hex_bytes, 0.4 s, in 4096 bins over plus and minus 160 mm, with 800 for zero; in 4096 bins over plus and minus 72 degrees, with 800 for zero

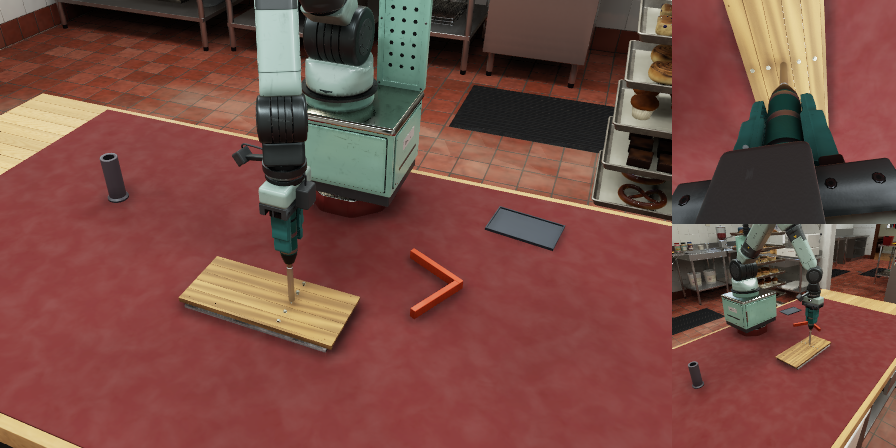R -84 640 847, -1 100 1, -39 1 -92, 32. Camera 811, 0 59 81, 100 1 0

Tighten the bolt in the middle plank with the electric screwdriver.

7FA805839800800800FE9
